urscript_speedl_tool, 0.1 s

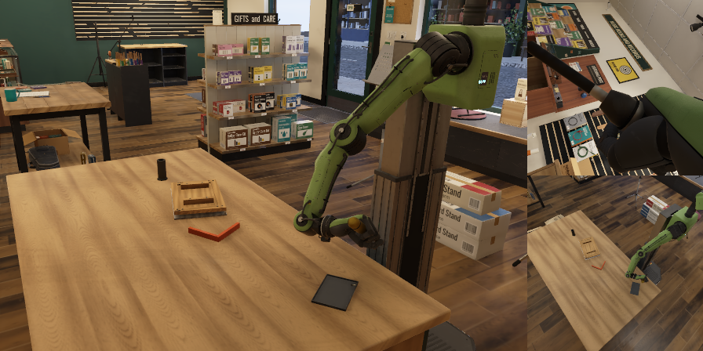R 315 604 1093, 49 37 -79, 71 -69 12, 0, tips 35 65 102, 20 39 66, 5 38 66, -10 36 60. Base. Camera 750, 0 34 94, 100 -1 0

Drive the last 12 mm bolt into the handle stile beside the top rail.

speedl(in_tool([-0.041, -0.009, 0.004, -0.03, -0.33, -0.43]), a=5)
rq_move(255)
set_thumb([0.000, 0.000, 0.000])
set_index([0.000, 0.000, 0.000])
set_middle([0.000, 0.000, 0.000])
set_ring([0.000, 0.000, 0.000])
set_base([0.000, 0.000, 0.00])
